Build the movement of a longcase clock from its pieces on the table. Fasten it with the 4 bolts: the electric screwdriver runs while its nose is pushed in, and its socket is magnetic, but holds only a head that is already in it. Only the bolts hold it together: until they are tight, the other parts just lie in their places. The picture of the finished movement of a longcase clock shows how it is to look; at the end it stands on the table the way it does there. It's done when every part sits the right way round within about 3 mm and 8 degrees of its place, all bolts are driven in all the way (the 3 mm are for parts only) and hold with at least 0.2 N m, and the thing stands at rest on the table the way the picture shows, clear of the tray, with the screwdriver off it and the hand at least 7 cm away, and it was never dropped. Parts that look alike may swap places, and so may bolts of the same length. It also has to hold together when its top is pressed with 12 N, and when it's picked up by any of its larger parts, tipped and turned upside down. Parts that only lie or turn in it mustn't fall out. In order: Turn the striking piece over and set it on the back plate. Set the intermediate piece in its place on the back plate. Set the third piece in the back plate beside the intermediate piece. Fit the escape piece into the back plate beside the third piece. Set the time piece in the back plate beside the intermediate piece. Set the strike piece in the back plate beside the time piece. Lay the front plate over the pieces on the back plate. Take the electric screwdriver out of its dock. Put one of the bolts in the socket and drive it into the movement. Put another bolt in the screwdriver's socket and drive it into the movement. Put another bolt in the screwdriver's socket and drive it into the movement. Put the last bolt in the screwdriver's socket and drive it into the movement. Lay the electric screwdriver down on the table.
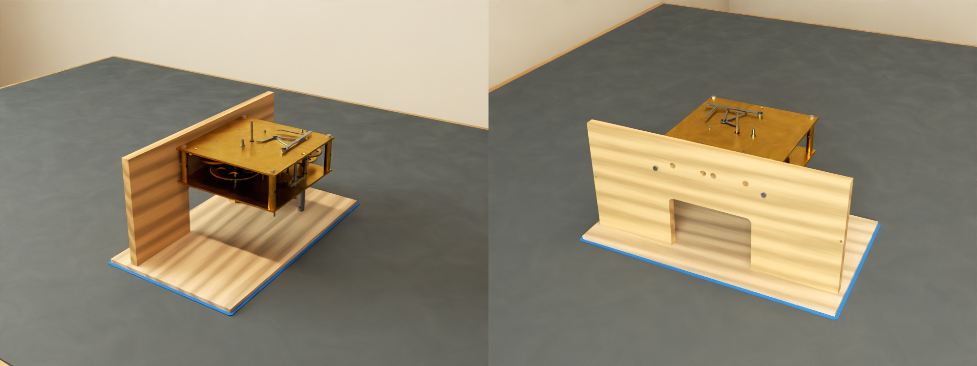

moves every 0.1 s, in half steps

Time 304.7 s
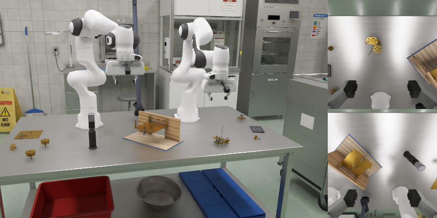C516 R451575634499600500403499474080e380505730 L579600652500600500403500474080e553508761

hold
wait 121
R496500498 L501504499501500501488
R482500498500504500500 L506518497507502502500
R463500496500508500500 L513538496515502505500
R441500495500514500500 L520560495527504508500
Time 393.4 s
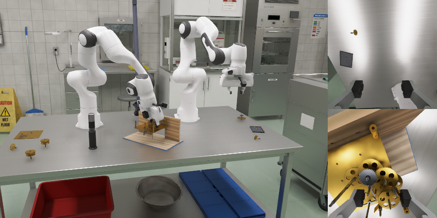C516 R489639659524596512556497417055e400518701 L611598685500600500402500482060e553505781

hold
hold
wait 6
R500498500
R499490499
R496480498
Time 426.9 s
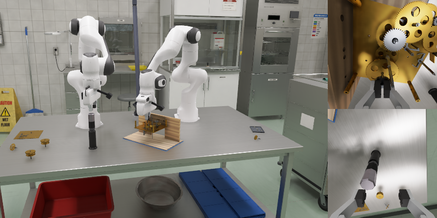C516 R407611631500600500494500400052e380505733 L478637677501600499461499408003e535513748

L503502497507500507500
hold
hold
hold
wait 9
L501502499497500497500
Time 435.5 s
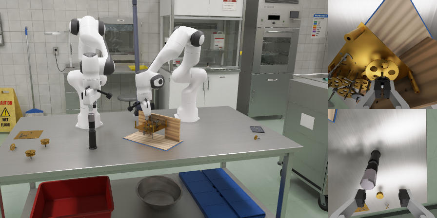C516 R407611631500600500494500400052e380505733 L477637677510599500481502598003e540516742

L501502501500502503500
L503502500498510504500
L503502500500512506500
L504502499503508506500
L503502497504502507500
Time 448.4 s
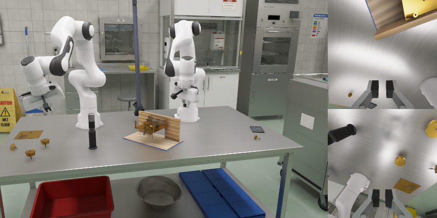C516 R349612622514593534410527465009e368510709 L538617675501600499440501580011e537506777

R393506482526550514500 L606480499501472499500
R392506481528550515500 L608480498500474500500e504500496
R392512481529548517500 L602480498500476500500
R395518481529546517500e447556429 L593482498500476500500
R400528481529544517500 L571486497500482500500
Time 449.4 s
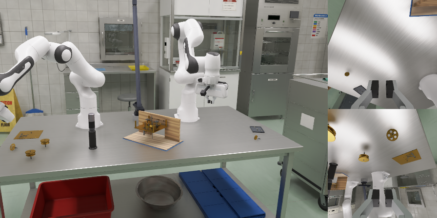C516 R297626613526577559413493548009e344542674 L572611674500600500420500560011e540506775

R452590490515518510500
R465588492511514509500
R478568494507508504500 L501500501
R486548497504506502500
R493524496501502501500
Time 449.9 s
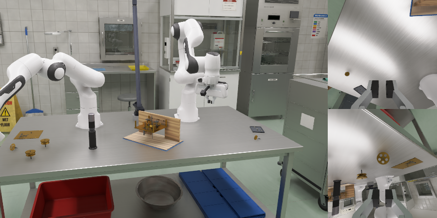C516 R289645611529572563420482558009e337563667 L572611674501600500420500560011e540506776

hold
R501502499
hold
R500500500
hold
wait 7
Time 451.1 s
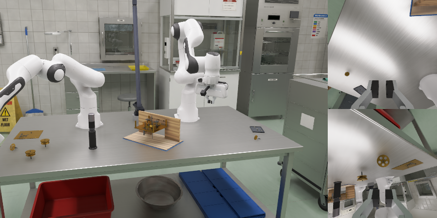C516 R288646611528572563420481558009e336564667 L572611674501600500420500560011e540506776

R501508507
R505518514499498499500
R509532527497496497500
R514542536496494496500
R516548540496494496500
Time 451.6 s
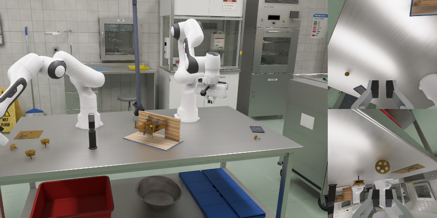C516 R291653617529573563418484555009e337560668 L572611674501600500420500560011e540506776

R517546539496494496500
R513536532497494497500
R511526523497496497500
R508518514
R505514514
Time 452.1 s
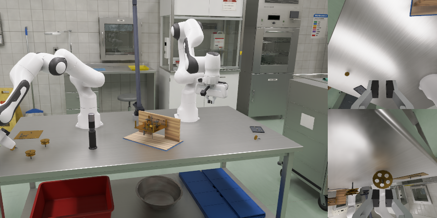C516 R293661623528573562416488553009e339555669 L572611674501600500420500560011e540506776

R505514511
R505514511
R504514510
R504514510
R504508507
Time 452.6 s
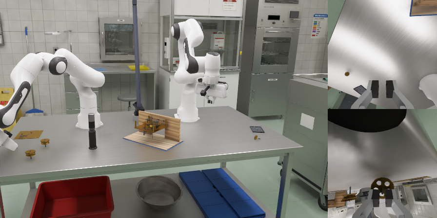C516 R295665626528573562416488553009e339555669 L572611674501600500420500560011e540506776

hold
hold
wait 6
R500500500500500500491
hold
hold
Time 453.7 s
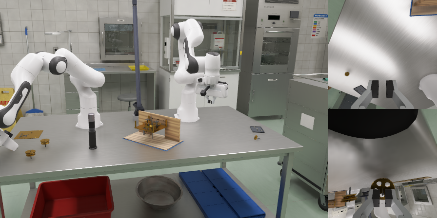C516 R295665627528573562416488553003e339554669 L572611674501600500420500560011e540506776

hold
hold
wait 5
R500494500
R500486500
R500474500
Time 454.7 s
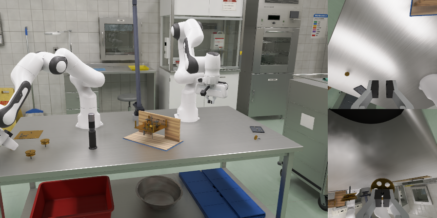C516 R295664627528573562416488553002e339553670 L572611674501600500420500560011e540506776

R500464500
R499464501
R499472501
R501484501
hold
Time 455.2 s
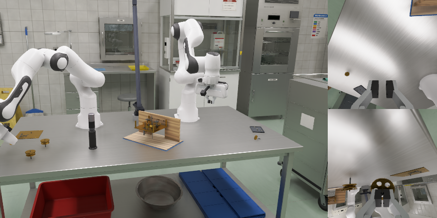C516 R295656627528573562416488553002e340549671 L572611674501600500420500560011e540506776

hold
hold
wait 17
R500498500
R504484502499498499500
R511466503497496497500
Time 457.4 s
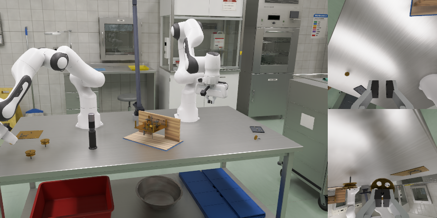C516 R295655627528573562416488552002e341548672 L572611674501600500420500560011e540506776

R523440504496492496500
R531422507496490493500
R538406508493486490500
R541404511492484488500
R552406512491482487500
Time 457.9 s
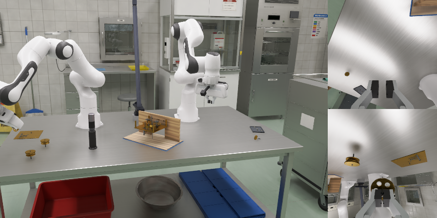C516 R303635629527575560410497544002e347533680 L572611674500600500420500560011e540506775

R565414514491480484500
R574424515488474481500
R583432518485470478500
R591440519484468477500
R594448519484468477500
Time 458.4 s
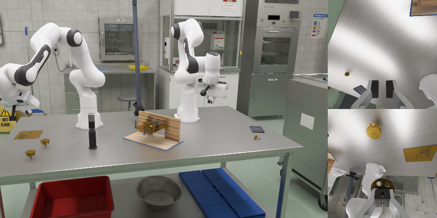C516 R323616633526578557404517520002e357517696 L572611674500600500420500560011e540506775

R597456519484466477500
R598464520482466475500
R604470521482464475500
R604478523482464475500
R605482522481462477500
